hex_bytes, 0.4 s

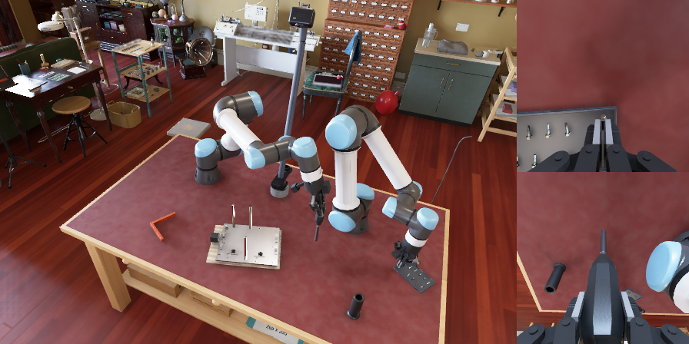R 258 924 977, 31 94 -13, 39 0 92, 32. L 632 1196 938, -7 100 4, -47 -7 88, 2. Camera 1252, 1 61 79, 100 -2 0

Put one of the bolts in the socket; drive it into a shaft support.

9AA9937406EF7EB544BD39F895D79966A904AE4FF7
